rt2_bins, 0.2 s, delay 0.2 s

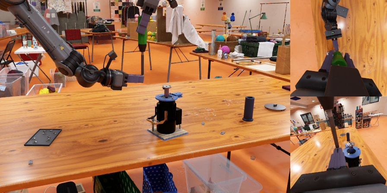R 254 -16 985, 12 98 -16, 99 -13 0, 2. L 254 -10 1172, -17 -30 -94, -88 48 0, 37. Base. Camera 1160 -602 1236, -79 53 -29, 56 83 -1

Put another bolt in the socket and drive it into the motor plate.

0 128 128 128 128 128 128 255 127 128 127 128 128 128 182 128 128 128
